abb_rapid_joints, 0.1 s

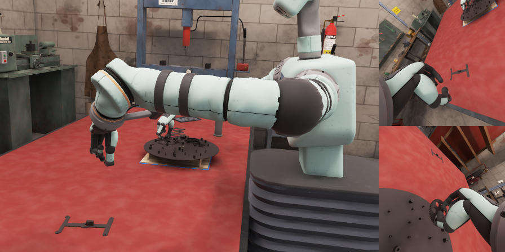R joints 41 57 -31 101 98 -72 -5, 521 -213 96, 5 0 -100, 51 86 3, 1, tips 15 30 90, 15 50 91, 5 38 53. L joints 36 94 -24 89 140 -74 -22, 490 443 232, 0 1 -100, -70 71 0, 7, tips 14 -25 90, 15 -53 91, 5 -37 62. Torso joints 219. Base. Camera 209 1106 501, 16 -96 -25, -98 -17 5
T_ROB_R: MoveAbsJ [41.4,56.6,-30.6,100.8,97.9,-72.3,-4.7], vmax, fine, tool0;
T_ROB_R: g_MoveTo 0.6;
T_ROB_R: Set_thumb [14.6,30.5,90.0];
T_ROB_R: Set_index [15.2,49.6,90.9];
T_ROB_R: Set_middle [5.3,37.7,52.6];
T_ROB_L: MoveAbsJ [35.5,93.9,-23.6,89.5,139.6,-73.8,-22.2], vmax, fine, tool0;
T_ROB_L: g_MoveTo 7.1;
T_ROB_L: Set_thumb [14.4,-25.3,90.5];
T_ROB_L: Set_index [15.0,-52.9,91.2];
T_ROB_L: Set_middle [5.4,-37.0,62.1];
Set_torso [218.6];
Set_base [0.0,0.0,0.0];

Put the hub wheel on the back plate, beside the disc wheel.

T_ROB_R: MoveAbsJ [39.9,58.7,-28.7,98.5,102.0,-72.4,-10.1], vmax, fine, tool0;
T_ROB_R: g_MoveTo 0.0;
T_ROB_R: Set_thumb [15.6,35.1,87.5];
T_ROB_R: Set_index [16.2,43.6,87.9];
T_ROB_R: Set_middle [5.3,37.7,52.5];
T_ROB_L: MoveAbsJ [35.3,94.0,-23.5,89.5,139.6,-73.5,-22.3], vmax, fine, tool0;
T_ROB_L: g_MoveTo 7.0;
T_ROB_L: Set_index [15.0,-52.8,91.1];
T_ROB_L: Set_middle [5.4,-37.1,61.7];
Set_base [0.0,0.1,0.0];
